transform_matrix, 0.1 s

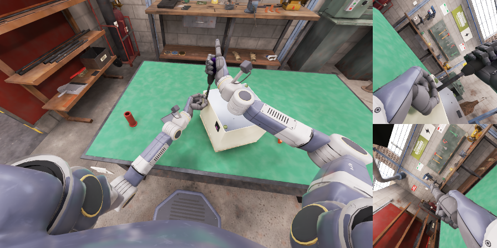R 597 19 1132, 36 92 12, 93 -37 7, 0, tips 65 95 80, 22 34 65, 6 31 59, -11 28 52, -28 41 71. L 568 -38 952, 38 -92 10, -93 -38 1, 0, tips 17 -41 105, 19 -53 108, 7 -44 65, -10 -42 58, -21 -41 53. Base. Camera 105 9 1378, 57 7 -82, 13 -99 0
right matrix: -0.107 0.926 0.361 0.597 -0.090 -0.370 0.924 0.019 0.990 0.067 0.123 1.132; gripper: 0.000; thumb: 0.065 0.095 0.080; index: 0.022 0.034 0.065; middle: 0.006 0.031 0.059; ring: -0.011 0.028 0.052; little: -0.028 0.041 0.071
left matrix: -0.033 -0.925 0.378 0.568 0.097 -0.380 -0.920 -0.038 0.995 0.006 0.102 0.952; gripper: 0.000; thumb: 0.017 -0.041 0.105; index: 0.019 -0.053 0.108; middle: 0.007 -0.044 0.065; ring: -0.010 -0.042 0.058; little: -0.021 -0.041 0.053
base: 0.000 0.000 0.000

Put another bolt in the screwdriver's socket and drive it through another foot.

right matrix: -0.117 0.927 0.357 0.599 -0.089 -0.368 0.926 0.019 0.989 0.076 0.125 1.133; thumb: 0.065 0.096 0.079; index: 0.022 0.034 0.062; middle: 0.006 0.033 0.058; ring: -0.011 0.029 0.051; little: -0.028 0.041 0.070
left matrix: -0.034 -0.925 0.378 0.568 0.096 -0.379 -0.920 -0.039 0.995 0.005 0.102 0.952; thumb: 0.017 -0.044 0.104; index: 0.019 -0.051 0.106
